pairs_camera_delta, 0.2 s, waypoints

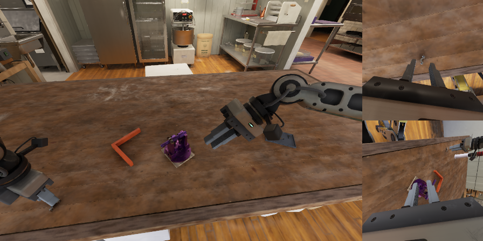R 85 58 401, -70 60 39, -70 -48 -52, 22. L -368 211 398, 0 76 65, 96 18 -22, 34. Base. Camera 469, 0 -76 -65

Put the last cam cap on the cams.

R: position x=+0 y=+0 z=+0 rotation rx=+0.0 ry=+0.0 rz=-0.1 | L: position x=-1 y=+8 z=+7 rotation rx=-0.1 ry=-0.1 rz=+0.2 | base forward=+0 left=+0 turn_left=+0.0
